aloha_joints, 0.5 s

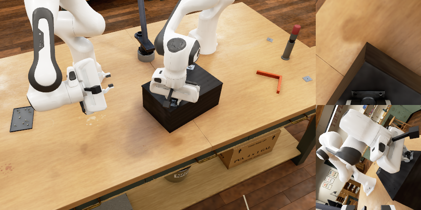R joints -29 6 0 141 65 106 -90, 449 -343 290, 0 100 0, 50 0 -87, 30. L joints 26 33 21 102 -15 48 9, 529 -100 153, 0 1 -100, -71 -71 0, 19. Camera 1279 -528 998, -64 30 -71, 43 91 0
[0.450, 0.574, 0.365, 1.776, -0.261, 0.846, 0.157, 0.24, -0.502, 0.099, -0.001, 2.458, 1.141, 1.842, -1.566, 0.37]

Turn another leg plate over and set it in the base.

[0.448, 0.569, 0.367, 1.775, -0.258, 0.852, 0.155, 0.43, -0.502, 0.098, -0.001, 2.458, 1.141, 1.842, -1.566, 0.37]
